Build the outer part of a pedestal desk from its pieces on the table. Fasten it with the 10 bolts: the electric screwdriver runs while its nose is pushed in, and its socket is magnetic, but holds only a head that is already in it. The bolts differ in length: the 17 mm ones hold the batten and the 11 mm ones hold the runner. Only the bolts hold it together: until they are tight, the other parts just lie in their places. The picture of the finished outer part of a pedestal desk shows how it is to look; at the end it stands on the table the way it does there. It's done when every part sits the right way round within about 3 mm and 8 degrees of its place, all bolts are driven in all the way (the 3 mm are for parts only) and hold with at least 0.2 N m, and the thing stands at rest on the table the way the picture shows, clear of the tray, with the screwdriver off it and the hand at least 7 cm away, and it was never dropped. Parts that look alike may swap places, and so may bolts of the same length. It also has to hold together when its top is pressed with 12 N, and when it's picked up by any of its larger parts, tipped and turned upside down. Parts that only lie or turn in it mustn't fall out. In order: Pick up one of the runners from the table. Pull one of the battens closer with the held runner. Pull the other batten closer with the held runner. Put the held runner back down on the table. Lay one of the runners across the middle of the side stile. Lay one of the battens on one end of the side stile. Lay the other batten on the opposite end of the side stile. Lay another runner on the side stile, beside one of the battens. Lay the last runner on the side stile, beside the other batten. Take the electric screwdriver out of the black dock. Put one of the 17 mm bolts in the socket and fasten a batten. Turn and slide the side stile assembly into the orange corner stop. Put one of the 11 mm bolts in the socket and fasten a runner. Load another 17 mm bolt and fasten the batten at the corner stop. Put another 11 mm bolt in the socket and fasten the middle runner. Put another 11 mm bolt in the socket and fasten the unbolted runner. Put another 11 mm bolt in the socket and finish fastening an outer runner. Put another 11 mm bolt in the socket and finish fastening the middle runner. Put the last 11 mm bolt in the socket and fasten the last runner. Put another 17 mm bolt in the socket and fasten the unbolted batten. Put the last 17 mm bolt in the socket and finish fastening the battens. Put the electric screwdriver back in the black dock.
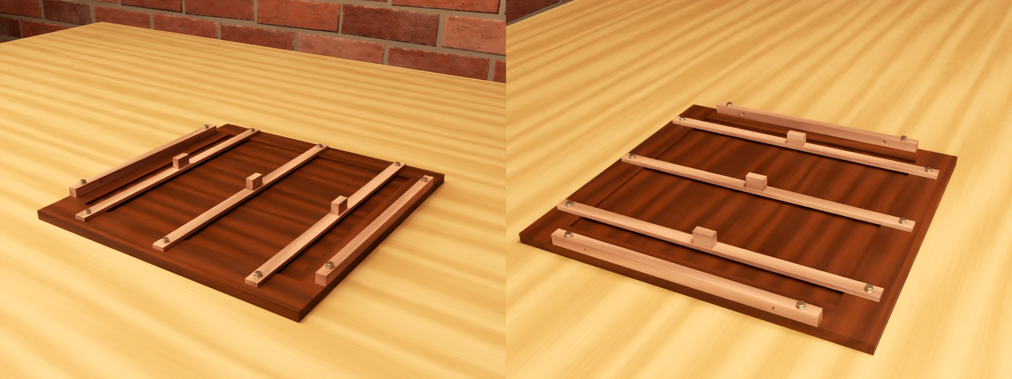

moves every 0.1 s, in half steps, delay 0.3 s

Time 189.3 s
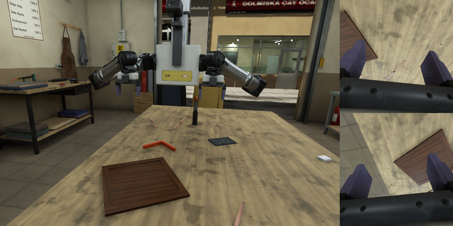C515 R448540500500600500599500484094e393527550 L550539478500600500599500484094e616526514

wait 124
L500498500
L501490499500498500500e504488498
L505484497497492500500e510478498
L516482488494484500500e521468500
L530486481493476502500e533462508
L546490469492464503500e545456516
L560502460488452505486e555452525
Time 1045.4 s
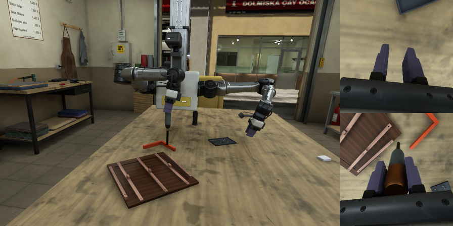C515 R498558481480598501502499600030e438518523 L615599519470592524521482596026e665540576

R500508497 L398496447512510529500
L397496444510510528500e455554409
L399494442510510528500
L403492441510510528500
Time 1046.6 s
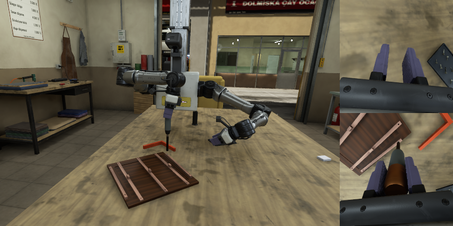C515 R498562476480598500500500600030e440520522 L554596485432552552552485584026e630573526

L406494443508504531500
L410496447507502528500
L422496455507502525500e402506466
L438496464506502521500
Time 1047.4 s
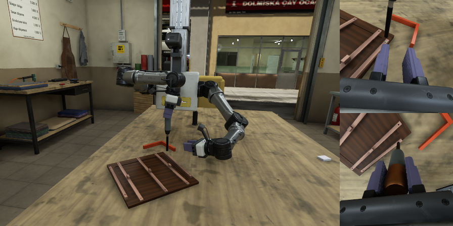C515 R498562477479598500500500600030e440520522 L519594464422516560561498579026e591580509

L501500499500500500500
hold
L500500500
hold
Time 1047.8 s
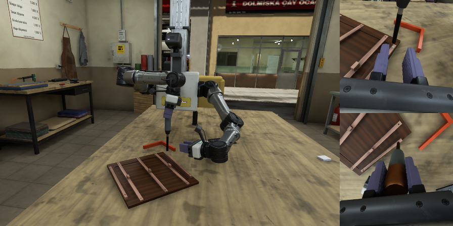C515 R498562476480598500500500600030e440520522 L517594463421514560560500580026e589580508

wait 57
R500500500
R500502500
R500506500
R501510501
R501512501
R500510500
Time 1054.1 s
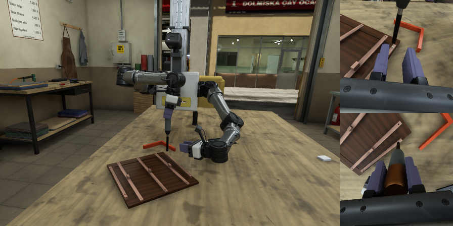C515 R498562476480598500500500600030e440520522 L517594463421514560561500580026e589580508

R500504500
R500500500
hold
hold
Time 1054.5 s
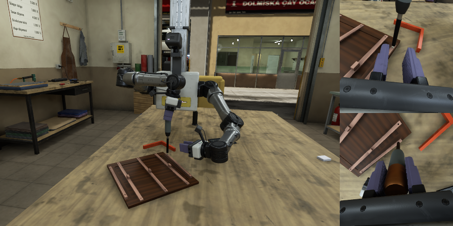C515 R498565477480598500500500600030e439521522 L517594463421514560561500580026e589580508

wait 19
R500500500
hold
hold
R500500497
R500502497
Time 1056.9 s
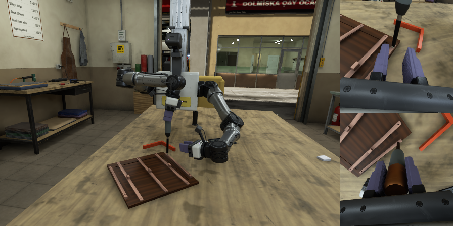C515 R498565477480598500500500600030e439522522 L517594463421514560561500580026e589580508

R501502499
R501502501
R500504500
R500506500
R500498500
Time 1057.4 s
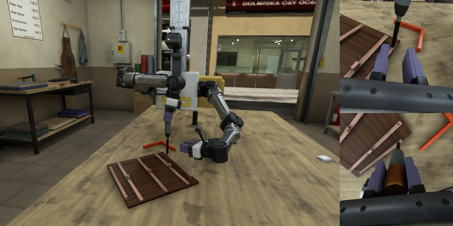C515 R498566476480598500500500600030e440522522 L517594463421514560561500580026e589580508

hold
hold
hold
hold
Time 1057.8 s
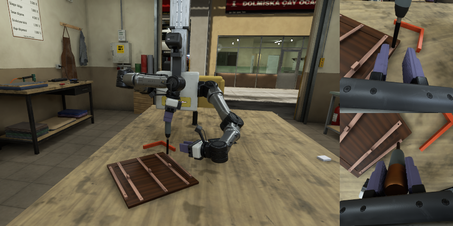C515 R498566477480598500500500600030e439522522 L517594463421514560560500580026e589580508

hold
hold
hold
hold
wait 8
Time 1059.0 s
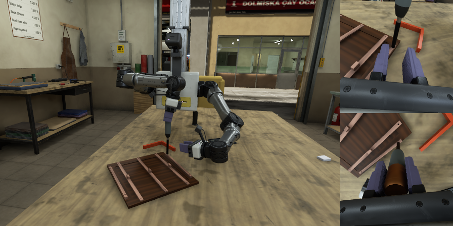C515 R498566477480598500500500600030e439522522 L517594463421514560560500580026e589580508

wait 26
R501500499
R501502499
R501504499
R500506500
R501506501500502500500
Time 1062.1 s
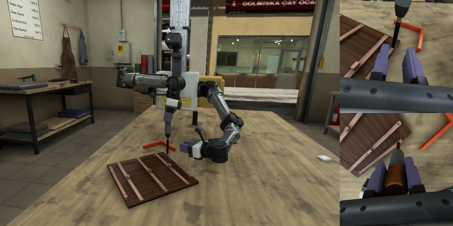C515 R498566477479598500500500600030e440522522 L517594463421514560561500580026e589580508

R499504501499508499500
R499502501500518500500
R499502501500526500500
R501504501500532500500
